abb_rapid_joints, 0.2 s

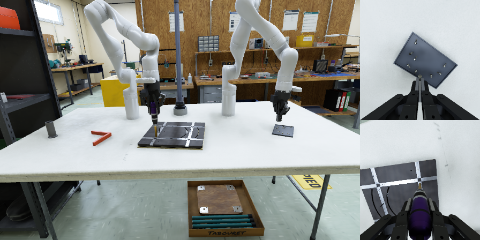R joints -6 38 -56 100 36 61 102, 442 -115 164, 1 0 -100, -27 -96 0, 31. L joints -3 35 46 121 -42 42 -18, 361 534 75, 1 -3 -100, 100 10 1, 1. Camera 1373 41 430, -94 -3 -33, -2 100 -4
T_ROB_R: MoveAbsJ [-5.8,38.4,-55.9,99.8,36.1,61.3,101.7], vmax, fine, tool0;
T_ROB_R: g_MoveTo 30.9;
T_ROB_L: MoveAbsJ [-2.6,35.3,46.4,121.3,-41.7,41.7,-18.3], vmax, fine, tool0;
T_ROB_L: g_MoveTo 1.1;

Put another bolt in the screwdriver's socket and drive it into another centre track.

T_ROB_R: MoveAbsJ [-5.6,38.9,-55.4,100.4,36.6,60.5,101.3], vmax, fine, tool0;
T_ROB_R: g_MoveTo 21.1;
T_ROB_L: MoveAbsJ [-5.9,33.1,41.9,120.2,-38.4,46.4,-8.3], vmax, fine, tool0;
T_ROB_L: g_MoveTo 0.0;
